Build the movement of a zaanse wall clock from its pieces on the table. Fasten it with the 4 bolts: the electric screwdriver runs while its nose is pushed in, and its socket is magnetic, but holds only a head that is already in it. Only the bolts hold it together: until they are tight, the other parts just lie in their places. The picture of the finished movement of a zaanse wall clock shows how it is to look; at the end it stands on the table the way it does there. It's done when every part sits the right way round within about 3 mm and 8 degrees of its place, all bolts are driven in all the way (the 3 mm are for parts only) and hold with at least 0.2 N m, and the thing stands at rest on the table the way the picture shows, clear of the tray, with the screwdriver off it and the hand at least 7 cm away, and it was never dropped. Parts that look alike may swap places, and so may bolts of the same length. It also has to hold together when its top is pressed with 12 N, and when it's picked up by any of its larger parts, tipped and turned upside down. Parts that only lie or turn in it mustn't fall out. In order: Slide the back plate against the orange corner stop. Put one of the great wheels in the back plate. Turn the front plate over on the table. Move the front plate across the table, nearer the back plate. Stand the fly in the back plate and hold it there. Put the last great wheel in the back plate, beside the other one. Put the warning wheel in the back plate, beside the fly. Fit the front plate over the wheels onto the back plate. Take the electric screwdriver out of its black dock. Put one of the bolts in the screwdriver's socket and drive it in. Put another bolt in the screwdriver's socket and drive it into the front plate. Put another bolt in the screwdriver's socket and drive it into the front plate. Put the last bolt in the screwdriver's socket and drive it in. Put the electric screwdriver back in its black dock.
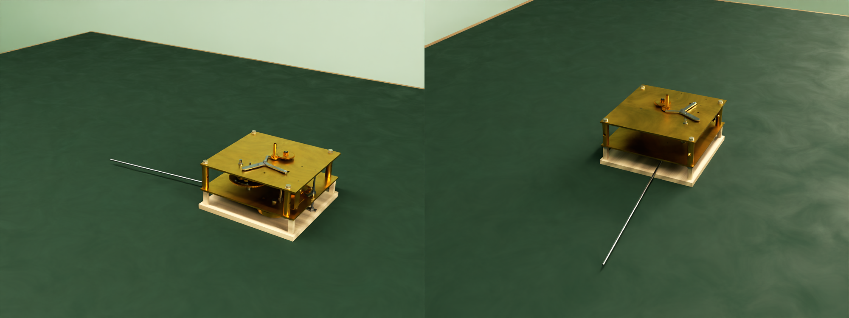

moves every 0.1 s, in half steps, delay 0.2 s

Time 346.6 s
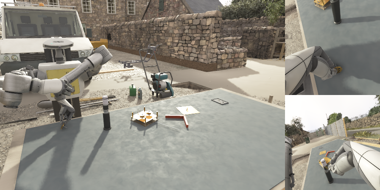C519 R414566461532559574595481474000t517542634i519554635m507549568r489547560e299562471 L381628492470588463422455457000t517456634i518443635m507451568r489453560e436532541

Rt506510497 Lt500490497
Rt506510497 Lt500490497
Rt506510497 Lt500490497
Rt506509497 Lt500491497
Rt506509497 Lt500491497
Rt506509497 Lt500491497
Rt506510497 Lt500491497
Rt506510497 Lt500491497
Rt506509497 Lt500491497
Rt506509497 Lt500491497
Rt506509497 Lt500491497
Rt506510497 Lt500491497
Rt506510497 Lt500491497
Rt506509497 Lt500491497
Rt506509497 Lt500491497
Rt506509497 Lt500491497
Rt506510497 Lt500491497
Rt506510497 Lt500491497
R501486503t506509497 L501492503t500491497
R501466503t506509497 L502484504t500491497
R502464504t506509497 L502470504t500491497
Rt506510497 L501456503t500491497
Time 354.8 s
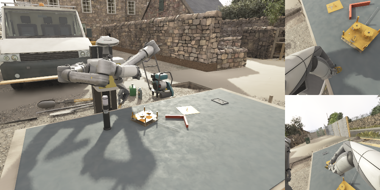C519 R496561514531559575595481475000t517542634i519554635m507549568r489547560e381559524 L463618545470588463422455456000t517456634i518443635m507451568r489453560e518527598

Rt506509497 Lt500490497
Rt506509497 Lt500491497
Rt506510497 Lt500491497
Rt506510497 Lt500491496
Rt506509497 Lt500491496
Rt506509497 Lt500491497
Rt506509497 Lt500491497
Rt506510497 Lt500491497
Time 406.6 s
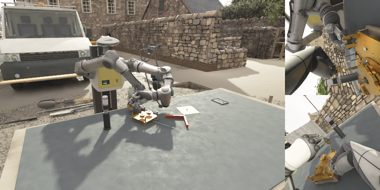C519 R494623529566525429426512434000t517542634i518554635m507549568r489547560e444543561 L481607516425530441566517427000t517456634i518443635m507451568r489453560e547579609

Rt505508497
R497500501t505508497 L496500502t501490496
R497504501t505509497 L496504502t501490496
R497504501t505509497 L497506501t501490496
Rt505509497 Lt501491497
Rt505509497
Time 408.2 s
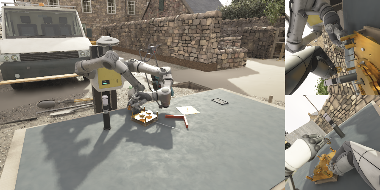C519 R494624529566526430426511434000t517542633i518554635m507549568r489547560e444543561 L481608516425530441566517427000t518456634i518443635m507451568r489453560e547580609

Rt505509497 Lt501490496
Rt505509497 Lt501490496
Rt505509497 Lt501490496
Rt505509497 Lt501490497
Rt505509497 Lt501490497
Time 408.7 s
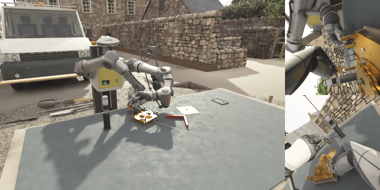C519 R494624529566526430426511434000t517542633i518554635m507549568r489547560e444543561 L481608516425530441566517427000t518456634i518443635m507451568r489453560e547580609

Rt505509497 Lt501490497
Rt505509497
Rt505509497 Lt501490496
Rt505509497 Lt501490496
Rt505509497 Lt501490496
Rt505509497 Lt501490497
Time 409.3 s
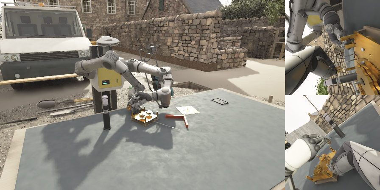C519 R494624529566526430426511434000t517542633i518554635m507549568r489547560e444543561 L481608516425530441566517427000t518456634i518443635m507451568r489453560e547580609

Rt505509497 Lt501490497
Rt505509497 Lt501490497
Rt505509497 Lt501490496
Rt505509497 Lt501490496
Rt505509497 Lt501490496
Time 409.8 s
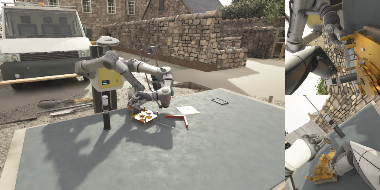C519 R494624529566526430426511434000t517542633i518554635m507549568r489547560e444543561 L481608516425530441566517427000t518456634i518443635m507451568r489453560e547580609

Rt505509497 Lt501490497
Rt505509497 Lt501490497
Rt505509497 Lt501490497
Rt505509497 Lt501490496
Rt505509497 Lt501490496
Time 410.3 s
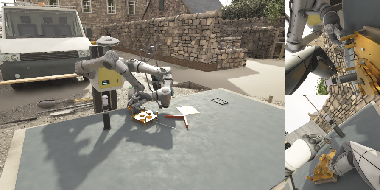C519 R494624529566526430426511434000t517542633i518554635m507549568r489547560e444543561 L481608516425530441566517427000t518456634i518443635m507451568r489453560e547580609

Rt505509497 Lt501490496
Rt505509497 Lt501490497
Rt505509497 Lt501490497
Rt505509497 Lt501490497
Rt505509497
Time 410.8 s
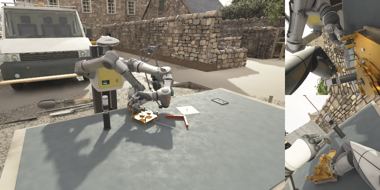C519 R494624529566526430426511434000t517542633i518554635m507549568r489547560e444543561 L481608516425530441566517427000t518456634i518443635m507451568r489453560e547580609

Rt505509497 Lt501490496
Rt505509497 Lt501490496
Rt505509497 Lt501490496
Rt505509497 Lt501490497
Rt505509497 Lt501490497
Rt505509497 Lt501490497
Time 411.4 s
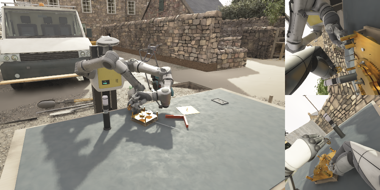C519 R494624529566526430426511434000t517542633i518554635m507549568r489547560e444543561 L481608516425530441566517427000t518456634i518443635m507451568r489453560e547580609

Rt505509497 Lt501490496
R499500502t505509497 Lt501490496
Rt505509497 Lt501490496
R497500501t505509497 Lt501490497
Rt505509498 Lt501490497
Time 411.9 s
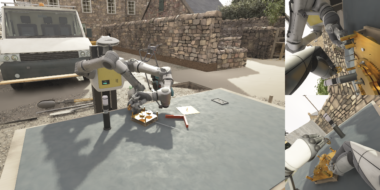C519 R494624529566526429426512434000t517542633i518554635m507549568r489547560e444543561 L481608516425530441566517427000t518456634i518443635m507451568r489453560e547580609

Rt505509498 Lt501490497
Rt505509497
Rt505508497 Lt501490496
Rt505508497 Lt501490496
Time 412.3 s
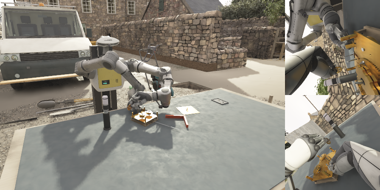C519 R494624529566525429426511434000t517542634i518554635m507549568r489547560e444543561 L481608516425530441566517427000t518456634i518443635m507451568r489453560e547580609

Rt505508497 Lt501490496
Rt505509497 Lt501490497
Rt505509497 Lt501490497
Rt505509497 Lt501490497
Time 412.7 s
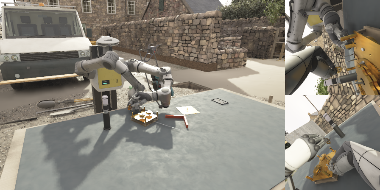C519 R494625529566525429426512434000t517542633i518554635m507549568r489547560e444544561 L481608516425530441566517427000t518456634i518443635m507451568r489453560e547580609

Rt505509497 Lt501490496
Rt505509498 Lt501490496
Rt505509498 Lt501490496
Rt505509497 Lt501490497
Rt505508497 Lt501490497
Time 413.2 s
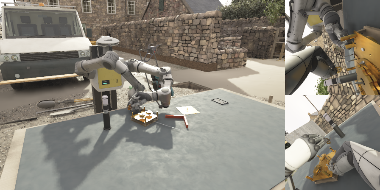C519 R494625529566525429426512434000t517542633i518554635m507549568r489547560e444544561 L481608516425530441566517427000t518456634i518443635m507451568r489453560e547580609

Rt505508497 Lt501490497
Rt505508497 Lt501490496
Rt505509497 Lt501490496
Rt505509497 Lt501490496
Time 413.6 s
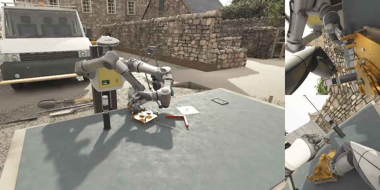C519 R494625529566526429426512434000t517542633i518554635m507549568r489547560e444543561 L481608516425530441566517427000t518456634i518443635m507451568r489453560e547580609

Rt505509497 Lt501490497
Rt505509497 Lt501490497
Rt505509497 Lt501490497
Rt505509498 Lt501490497
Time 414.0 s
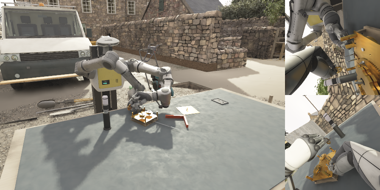C519 R494625529566526429426512434000t517542633i518554635m507549568r489547560e444544561 L481608516425530441566517427000t518456634i518443635m507451568r489453560e547580609

Rt505509498 Lt501490496
Rt505509497 Lt501490496
Rt505508497 Lt501490496
Rt505508497 Lt501490497
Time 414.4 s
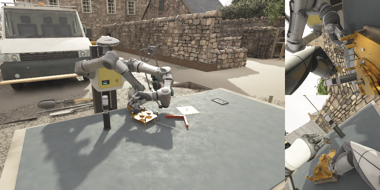C519 R494624529566525429426512434000t517542634i518554635m507549568r489547560e444544561 L481608516425530441566517427000t518456634i518443635m507451568r489453560e547580609

Rt505509497 Lt501490497
Rt505509497 Lt501490497
Rt505509497 Lt501490496
Rt505509497 Lt501490496
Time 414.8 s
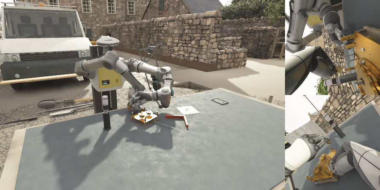C519 R494625529566526429426512434000t517542633i518554635m507549568r489547560e444544561 L481608516425530441566517427000t517456634i518443635m507451568r489453560e547580609

Rt505509497 Lt501490496
Rt505509497 Lt501490497
Rt505509497 Lt501490497
Rt505509497 Lt501490497
Rt505509497 Lt501490496
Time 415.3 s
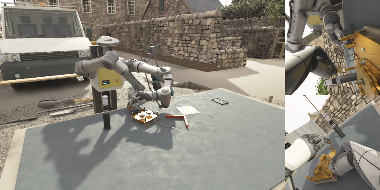C519 R494625529566526429426512434000t517542633i518554635m507549568r489547560e444544561 L481608516425530441566517427000t518456634i518443635m507451568r489453560e547580609

Rt505509497 Lt501490496
Rt505509497 Lt501490496
Rt505509497 Lt501490497
Rt505509497 Lt501490497
Rt505509497 Lt501490497
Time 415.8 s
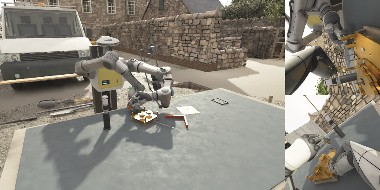C519 R494625529566526429426512434000t517542633i518554635m507549568r489547560e444544561 L481608516425530441566517427000t518456634i518443635m507451568r489453560e547580609

Rt505509497 Lt501490496
Rt505509497 Lt501490496
Rt505509497 Lt501490496
Rt505509497 Lt501490497
Rt505508497 Lt501490497
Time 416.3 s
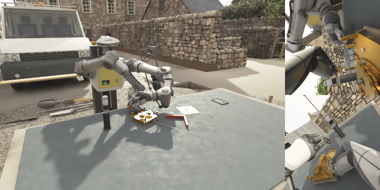C519 R494625529566526429426512434000t517542633i518554635m507549568r489547560e444544561 L481608516425530441566517427000t518456634i518443635m507451568r489453560e547580609

Rt505508497 Lt501490497
Rt505509497 Lt501490497
Rt505509498 Lt501490496
Rt505509498 Lt501490496
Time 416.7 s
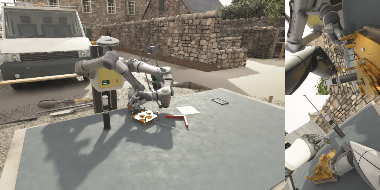C519 R494625529566526429426512434000t517542633i518554635m507549568r489547560e444544561 L481608516425530441566517427000t517456634i518443635m507451568r489453560e547580609

Rt505509497 Lt501490496
Rt505509497 Lt501490497
Rt505508497 Lt501490497
Rt505508497 Lt501490497
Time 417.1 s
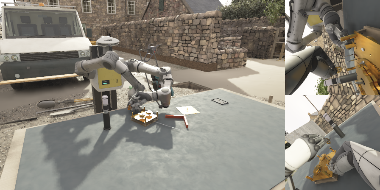C519 R494624529566526429426512434000t517542634i518554635m507549568r489547560e444543561 L481608516425530441566517427000t518456634i518443635m507451568r489453560e547580609

Rt505509497 Lt501490496
Rt505509497 Lt501490496
Rt505509497 Lt501490496
Rt505509497 Lt501490497
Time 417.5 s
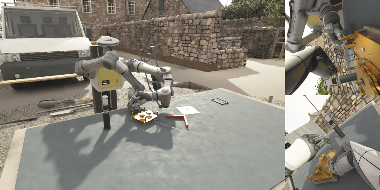C519 R494625529566526429426512434000t517542633i518554635m507549568r489547560e444544561 L481608516425530441566517427000t518456634i518443635m507451568r489453560e547580609

Rt505509497 Lt501490497
Rt505509497 Lt501490497
Rt505509497 Lt501490496
Rt505509497 Lt501490496
Rt505509497 Lt501490496
